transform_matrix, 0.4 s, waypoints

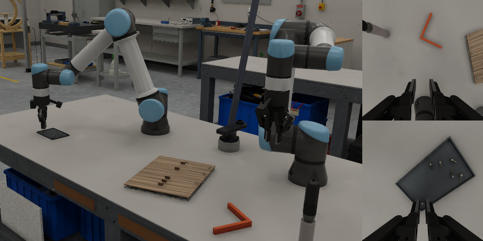R 484 -780 51, -3 -5 -100, 66 75 -6, 10. L 399 432 270, 1 1 -100, 0 -100 -1, 28. Camera 1555 1042 698, -72 -62 -29, -66 75 3
right matrix: -0.752 0.658 -0.033 0.484 0.659 0.751 -0.047 -0.780 -0.006 -0.058 -0.998 0.051; gripper: 0.010
left matrix: 1.000 -0.001 0.013 0.399 -0.001 -1.000 0.011 0.432 0.013 -0.011 -1.000 0.270; gripper: 0.028

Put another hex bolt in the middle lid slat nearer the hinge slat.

right matrix: -0.747 0.661 0.068 0.484 0.664 0.744 0.073 -0.786 -0.002 0.100 -0.995 0.030
left matrix: 1.000 -0.001 0.013 0.399 -0.001 -1.000 0.011 0.432 0.013 -0.011 -1.000 0.271
